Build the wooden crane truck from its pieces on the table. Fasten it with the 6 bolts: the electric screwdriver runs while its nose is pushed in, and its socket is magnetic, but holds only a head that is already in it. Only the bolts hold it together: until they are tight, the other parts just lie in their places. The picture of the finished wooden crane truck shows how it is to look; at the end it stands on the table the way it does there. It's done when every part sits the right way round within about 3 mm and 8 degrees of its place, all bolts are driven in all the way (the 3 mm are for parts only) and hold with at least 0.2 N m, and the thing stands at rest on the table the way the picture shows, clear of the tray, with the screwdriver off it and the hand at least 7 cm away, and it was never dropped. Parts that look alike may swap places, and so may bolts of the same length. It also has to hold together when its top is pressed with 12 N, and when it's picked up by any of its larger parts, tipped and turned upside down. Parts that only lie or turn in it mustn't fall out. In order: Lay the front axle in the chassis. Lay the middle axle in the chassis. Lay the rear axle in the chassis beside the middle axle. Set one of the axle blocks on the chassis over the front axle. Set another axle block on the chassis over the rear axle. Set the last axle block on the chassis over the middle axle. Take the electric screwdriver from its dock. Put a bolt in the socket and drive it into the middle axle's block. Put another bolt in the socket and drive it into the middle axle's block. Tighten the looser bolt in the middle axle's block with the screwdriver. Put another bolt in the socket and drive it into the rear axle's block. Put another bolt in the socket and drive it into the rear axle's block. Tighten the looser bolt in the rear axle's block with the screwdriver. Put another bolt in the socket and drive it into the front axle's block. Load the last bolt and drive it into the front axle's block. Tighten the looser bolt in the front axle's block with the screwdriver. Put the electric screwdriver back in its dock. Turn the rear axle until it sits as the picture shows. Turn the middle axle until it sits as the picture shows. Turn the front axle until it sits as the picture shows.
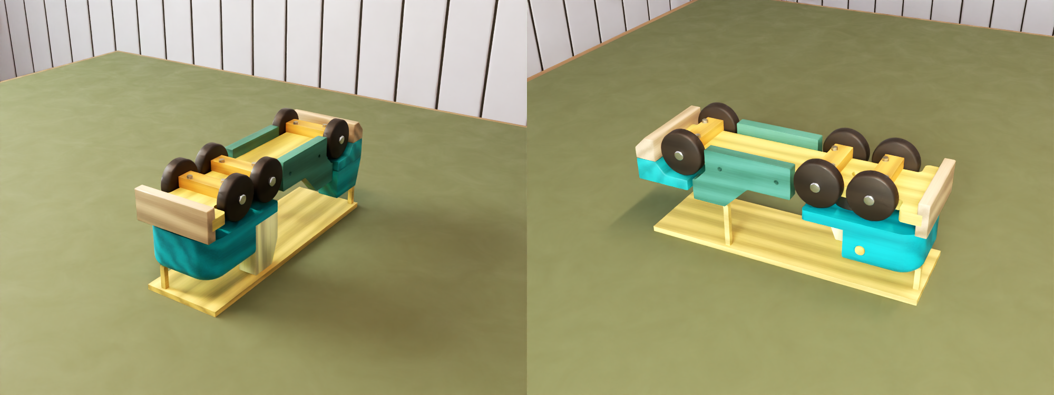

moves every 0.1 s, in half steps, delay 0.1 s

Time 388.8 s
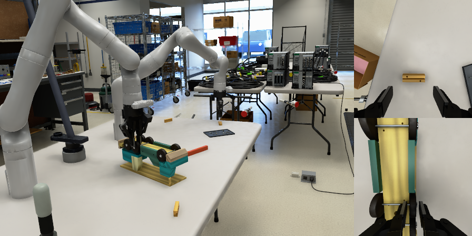C513 R456596548497600500429498429024e400461531 L562613719498600499498499400076e510496672

hold
hold
hold
hold
hold
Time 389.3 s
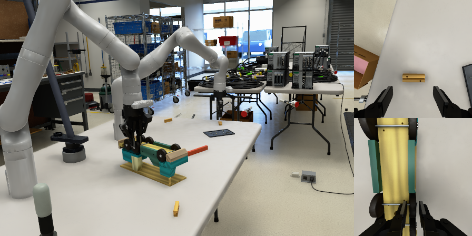C513 R456596548497600500429498429024e400461531 L562613719498600499498499400076e510496672

hold
hold
hold
hold
hold
hold
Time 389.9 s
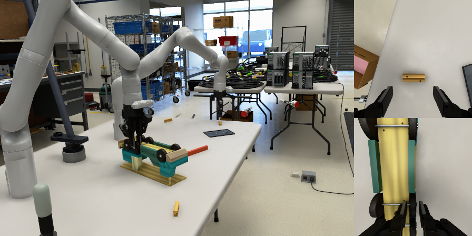C513 R456596548497600500429498429024e400461531 L562613719498600499498499400076e510496672

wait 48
L501510497
L503524495
L501538496
L502542499500502500500
L501538502
L500532500
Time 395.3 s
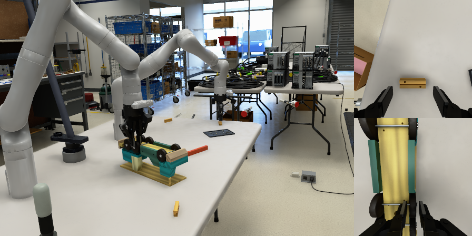C513 R456596548497600500429498429024e400461531 L562621719498600499497499400076e513501672

L502518499
hold
L500500500
hold
L500498500500500500460
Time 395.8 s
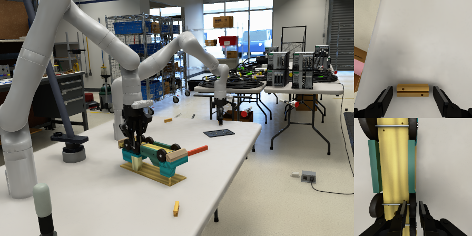C513 R456596548497600500429498429024e400461531 L562625719498600499497499400076e513502673

L500500500500500500460
L500500500500500500460
L500500500500500500460
L500500500500500500490
L500500500500500500490
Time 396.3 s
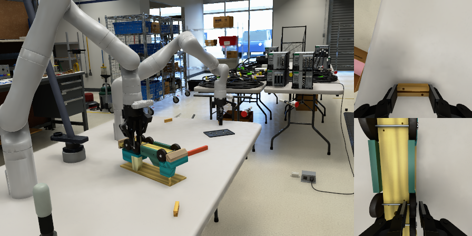C513 R456596548497600500429498429024e400461531 L562624719498600499497499400058e513502673

L500500500500500500490
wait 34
R500498500
R500486500 L500488500
R500470500 L500470500
R502454499506496498500 L498456494
R503446495511490496510 L493456485498500501500
R508452491516484492500 L485460467496500501500
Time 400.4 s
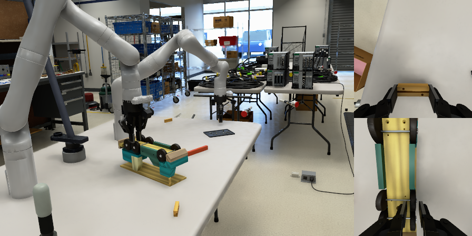C513 R456589547499600502431501428024e394458526 L562618718499600499497499400058e511497671

R507466489521478489500e472482436 L478460453492498503500
R507474489523476486500e476486430 L474462441491498505500
R511476488523478486500 L473466439487498506500
R509480489521480487500e481492445 L473468437484498508500e486482490
R509482489519482487500 L471472440482498510500
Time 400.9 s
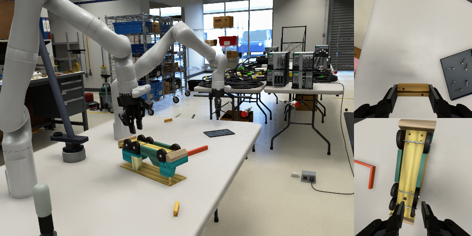C513 R458580545507597521447522418034e388454511 L555608704495599491499491400058e505489666

R507482489519482487500e485496450 L475470439482500508500
R509482489518482485500 L475472439482500508500
R509484489518482483500e487500449 L473472439482498508500
R509484489518482483500 L473474437482498508500
R508484487518484483500e492504446 L473474437482498508500
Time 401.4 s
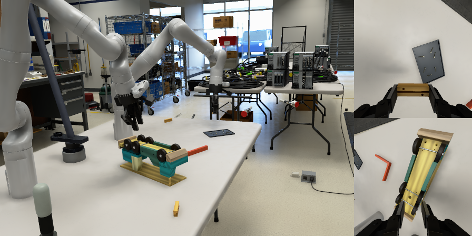C513 R460576543515592536464539415034e385454501 L549601689489597477501477403058e502485665

R509482489520484483500 L471474438482498510500
R511482488520482483500e497510436 L470470436482498508500
R511484488519482481500e500516424 L469472434480498509500
R511482488520482478500e498522412 L470470430480498509500
R512480485521480474500e496532394 L467468420477498512500
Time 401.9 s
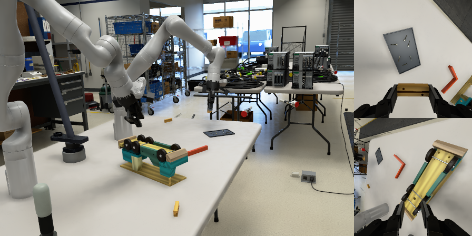C513 R463570540523581555488558419034e382457482 L540593671482590460505460408058e497480664

R515478482522480471500e494548371 L462466412475498513500
R516476480525480468500e492564359 L461462410475498513500
R516474480525480466500 L460462406473498513500
R517474482524482464500 L459462404473498515500
R518474483523484463500 L460462406473498513500e490492489
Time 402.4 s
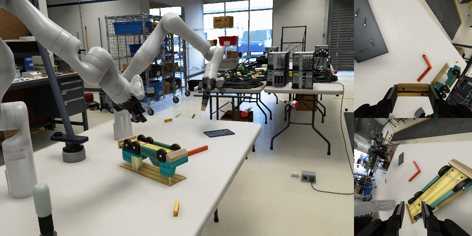C513 R467563535531561573521571432034e380471450 L530583646473576441513442420058e493476662

R519474481523486461500e492606376 L459460404473498513500
R517474482523486461500 L457462405473498515500
R518474483523488461500 L457462405473498515500
R518476485521490461500 L459462404473498513500
R518476485521492461500 L459464404473498513500
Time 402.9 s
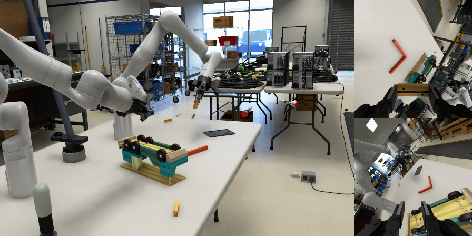C513 R471555531538532587554568451034e378501422 L519573620466556424523427436058e491474659

R521474487521494461500 L458464407473498513500
R522474490519498464500 L460464406473498513500e499500479
R523478501515498470500 L460464406475498513500
R526484521510498480500 L457464405475498515500
R526490540506500487500 L457464405473498515500
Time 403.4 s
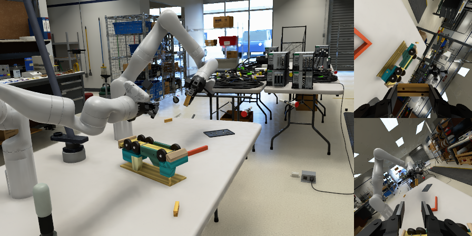C513 R477548529541506591576554463034e383528411 L507562595461532414533418454058e490474653

R521496544 L457466405473498515500
R515498533 L460468406473498515500
R509500520 L460468406475498513500
L458472407479498511500e507514458
L459474408484498510500
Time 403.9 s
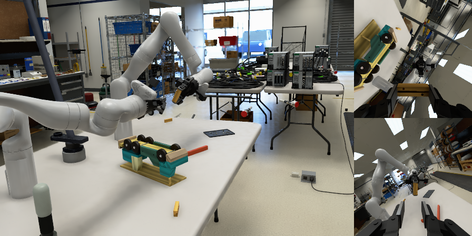C513 R481547537541502591578552464034e390533412 L496553569459506409545414474058e492477645

L462480412489498506500
L466488423
L472496436
L479500450
L485502463
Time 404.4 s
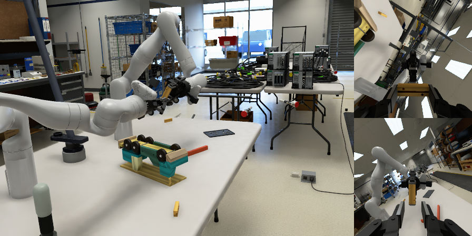C513 R481547537541502591577552464034e390533412 L487549549459498409548415480058e489477636

L494502481
L498502494500500500500
hold
hold
L500500500
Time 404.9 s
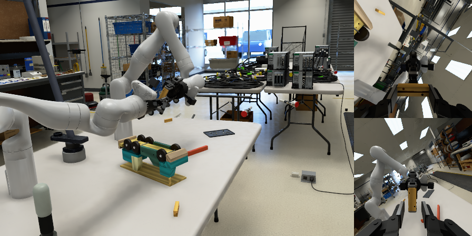C513 R481547537541502591577552464034e390533412 L485549545459499409548415480058e489477635

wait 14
R504498511498498501500
R508496525497496503500
R511496532497496503500
R512500530
R508502518
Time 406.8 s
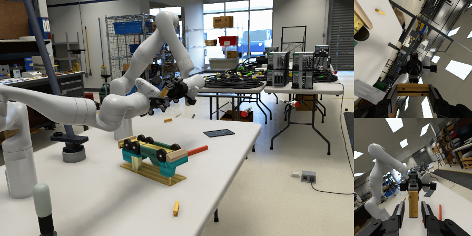C513 R483547543539505592577553465034e396530415 L485549545459499409548415480058e489477635

hold
hold
R500498500500500500466
hold
hold
hold
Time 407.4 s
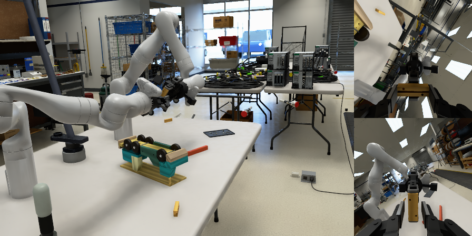C513 R484547543539505592577553464018e397531415 L485549545459499409548415480058e489477635

hold
L500500500
hold
hold
R500500500500500500500
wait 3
L500500500500500500519
hold
hold
